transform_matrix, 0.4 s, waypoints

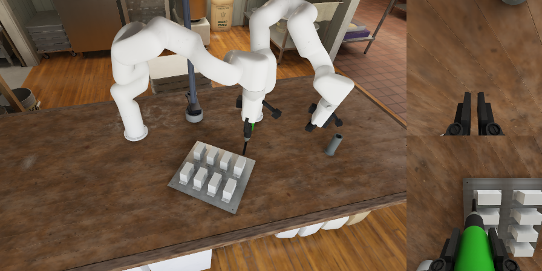R 381 154 1011, 3 4 -100, 79 -61 0, 34. L 299 532 847, -10 -16 -98, 81 -59 1, 8. Camera 989 -172 1624, -68 16 -71, 22 98 0
right matrix: 0.610 0.792 0.034 0.381 0.790 -0.611 0.044 0.154 0.055 0.000 -0.998 1.011; gripper: 0.034
left matrix: 0.583 0.806 -0.105 0.299 0.790 -0.592 -0.157 0.532 -0.188 0.009 -0.982 0.847; gripper: 0.008

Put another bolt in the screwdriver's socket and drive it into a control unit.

right matrix: 0.611 0.791 0.036 0.382 0.789 -0.612 0.046 0.154 0.058 0.000 -0.998 0.983; gripper: 0.000
left matrix: 0.102 0.994 -0.027 0.261 0.957 -0.105 -0.271 0.599 -0.272 0.002 -0.962 0.849; gripper: 0.009
